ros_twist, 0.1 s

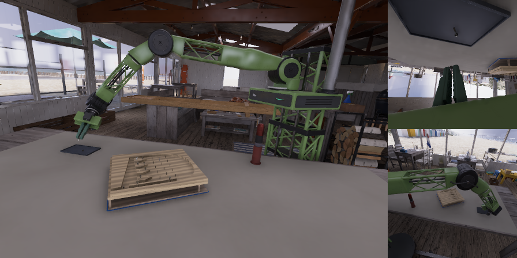R 1123 -63 73, 28 75 -60, -95 14 -28, 6. Base. Camera 907 905 379, -33 -91 -26, -94 33 5

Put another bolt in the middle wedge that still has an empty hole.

twist: {linear: {x: -0.061, y: 0.071, z: 0.028}, angular: {x: -0.32, y: -0.44, z: 0.53}}
gripper: {position: 0.000}
cmd_vel: {linear: {x: 0.000, y: 0.000}, angular: {z: 0.00}}
